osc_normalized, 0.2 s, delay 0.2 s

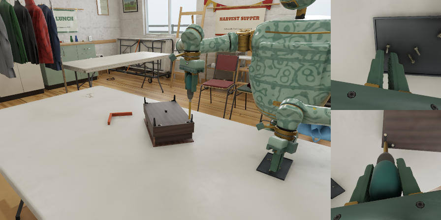R 511 -275 260, 0 0 -100, -32 -95 0, 34. L 511 101 29, 15 -4 -99, -96 23 -15, 9. Base. Camera 1269 240 515, -70 -61 -36, -65 76 -1

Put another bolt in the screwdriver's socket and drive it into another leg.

[0.007, 0.001, -0.012, 0.000, 0.000, 0.000, 1.00, 0.000, 0.000, 0.000, 0.000, 0.000, 0.000, 0.83, 0.000, 0.000, 0.000]
